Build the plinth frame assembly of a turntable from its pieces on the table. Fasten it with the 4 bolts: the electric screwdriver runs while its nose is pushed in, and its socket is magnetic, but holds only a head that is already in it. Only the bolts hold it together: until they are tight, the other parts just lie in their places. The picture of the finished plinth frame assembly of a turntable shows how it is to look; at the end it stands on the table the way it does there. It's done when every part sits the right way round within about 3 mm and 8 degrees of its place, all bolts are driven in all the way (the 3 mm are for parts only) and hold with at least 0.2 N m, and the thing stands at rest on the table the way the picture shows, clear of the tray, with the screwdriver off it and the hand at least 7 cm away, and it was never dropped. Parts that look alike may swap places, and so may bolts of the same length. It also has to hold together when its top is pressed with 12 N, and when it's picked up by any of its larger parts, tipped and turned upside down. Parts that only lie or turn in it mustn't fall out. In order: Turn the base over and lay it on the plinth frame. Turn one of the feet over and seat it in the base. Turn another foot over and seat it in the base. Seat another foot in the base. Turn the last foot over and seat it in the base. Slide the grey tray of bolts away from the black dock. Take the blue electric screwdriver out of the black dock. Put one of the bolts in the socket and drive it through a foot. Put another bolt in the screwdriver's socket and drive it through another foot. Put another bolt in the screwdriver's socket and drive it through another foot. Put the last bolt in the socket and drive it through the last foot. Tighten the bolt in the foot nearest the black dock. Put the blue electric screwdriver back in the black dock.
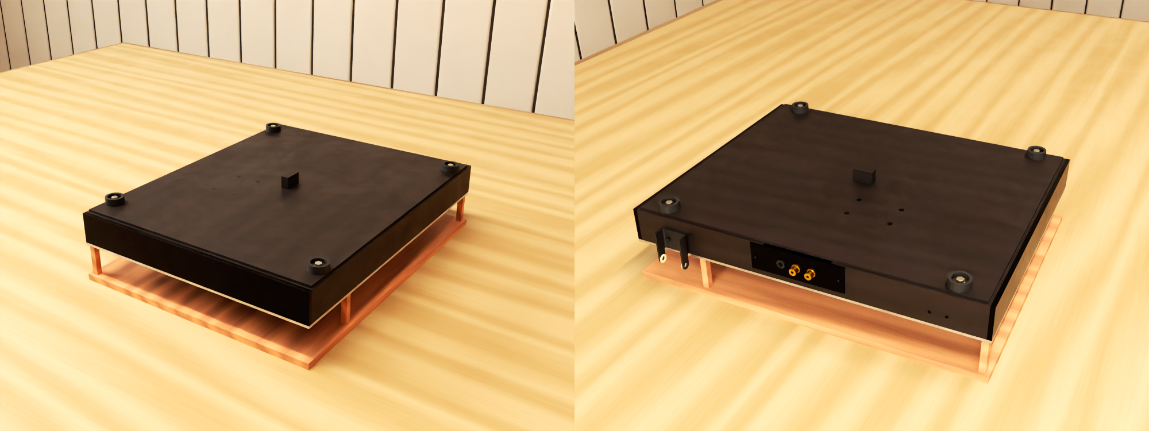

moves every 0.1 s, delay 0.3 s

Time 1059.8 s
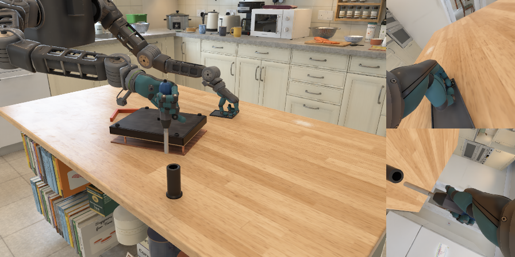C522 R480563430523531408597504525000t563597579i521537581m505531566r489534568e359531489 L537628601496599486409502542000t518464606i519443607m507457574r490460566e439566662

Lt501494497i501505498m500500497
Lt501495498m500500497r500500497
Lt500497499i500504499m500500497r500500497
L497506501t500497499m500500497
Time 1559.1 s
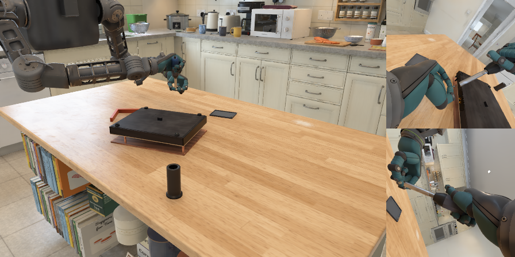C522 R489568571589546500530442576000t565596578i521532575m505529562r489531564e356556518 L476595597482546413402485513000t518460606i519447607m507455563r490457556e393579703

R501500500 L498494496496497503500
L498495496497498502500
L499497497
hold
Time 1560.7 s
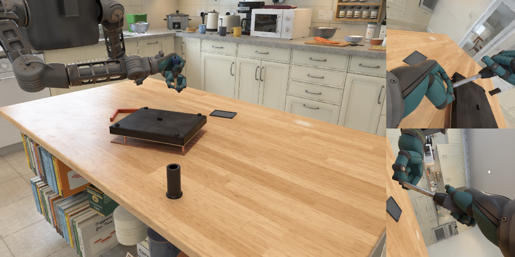C522 R489568571589546500529442576000t565596578i521532575m505529562r489531564e356556519 L474591594484539409402481509000t517459606i519447608m507455563r490457556e389581699

hold
L500500498
hold
L500499499
L500498500
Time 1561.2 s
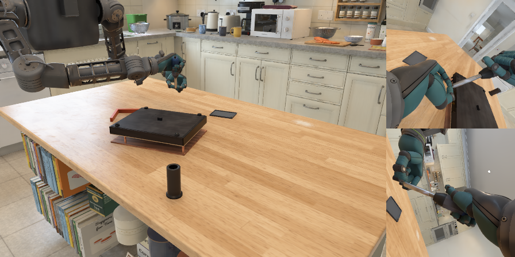C522 R489568571589546500530442576000t565596578i521532575m505529562r489531564e356556519 L475591594484539409402481509000t517459606i519447608m507455563r490457556e390581699

L501498500t502493496
L501497498
hold
L500497497
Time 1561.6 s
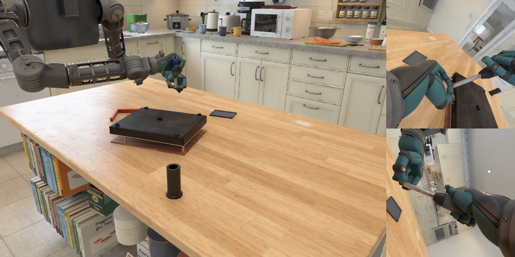C522 R489567571589546500530442576000t565596578i521532575m505529562r489531564e356556519 L474591594484539409402481509000t517459606i519447608m507455563r490457556e390581699

L500497496
L500496495
R500502501 L501495495
L501494495
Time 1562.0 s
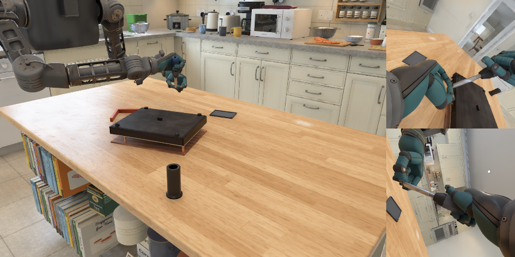C522 R489567571589546500530442576000t565596578i521532575m505529562r489531564e356556518 L475591594484539409402481509000t517459606i519447608m507455563r490457556e390581699

L500494495
L500494496
L500495496t504494497
hold
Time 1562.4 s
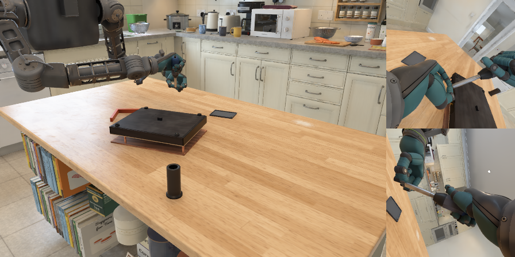C522 R489567570589546501529442576000t565596578i521532575m505529562r489531564e356556518 L475590593484539409402481509000t517459605i519446608m507455563r490457556e390581698

hold
L500496498500500500500
hold
hold
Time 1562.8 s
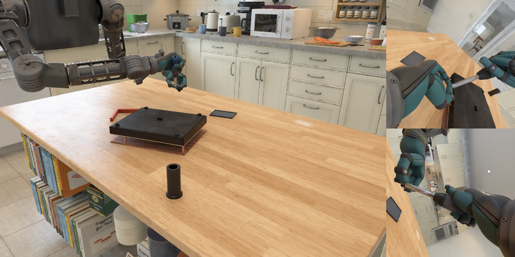C522 R489567570589546501530442576000t565596578i521532575m505529562r489531564e356556518 L475590592484539409402481509000t516459605i519446608m507455563r490457556e390582697

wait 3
Lt504495498
L500498498t504496498i500504498
L500499499t504497499
L500500501t504498499i501503498r500500501
L501501503m500501501r500501501
L501502503t503498500m500501502r500501502
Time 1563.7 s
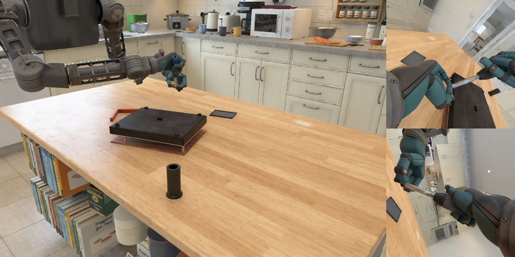C522 R489567570589547501530442576000t565596578i521532575m505529562r489531564e356556518 L475590592484539409402480509000t516459605i519446608m507455563r490457556e390582697

L501504503i500503499
L500506504t502498500m500500502r500501502
L499507505m500500502
L499508506
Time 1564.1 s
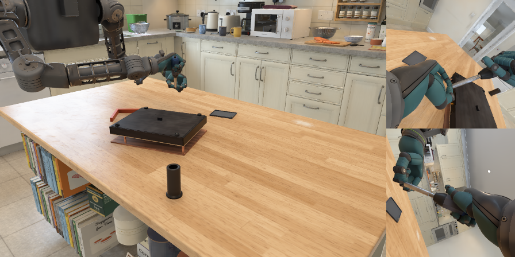C522 R489567571589546501530442576000t565596578i521532575m505529562r489531564e356556518 L475591594484539409402480509000t517459605i519446608m507456564r490458557e390581698

L500507505r500500501
L500504504m500500501
L500502503
Lt501499499r500500501
